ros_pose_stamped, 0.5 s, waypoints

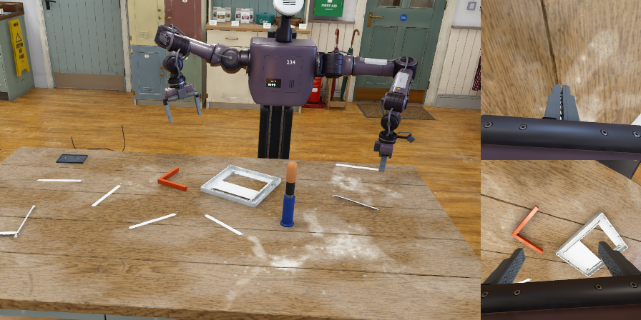R 360 -389 250, 7 22 -97, -42 89 17, 110. L 388 418 72, 0 0 -100, 97 -24 0, 2. Base. Camera 2073 -123 862, -91 -2 -42, -4 100 4
right_pose: {position: {x: 0.3602, y: -0.3893, z: 0.2501}, orientation: {x: -0.209, y: 0.971, z: 0.098, w: 0.059}}
right_gripper: {position: 0.1100}
left_pose: {position: {x: 0.3882, y: 0.4185, z: 0.0721}, orientation: {x: -0.787, y: -0.617, z: 0.000, w: 0.000}}
left_gripper: {position: 0.0016}
base: {forward: 0.0000, left: 0.0000, turn_left: 0.000}

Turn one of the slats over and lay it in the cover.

right_pose: {position: {x: 0.3756, y: -0.3504, z: 0.2016}, orientation: {x: -0.452, y: 0.870, z: 0.152, w: 0.123}}
left_pose: {position: {x: 0.3883, y: 0.4185, z: 0.0723}, orientation: {x: -0.787, y: -0.617, z: 0.000, w: 0.000}}
left_gripper: {position: 0.0000}
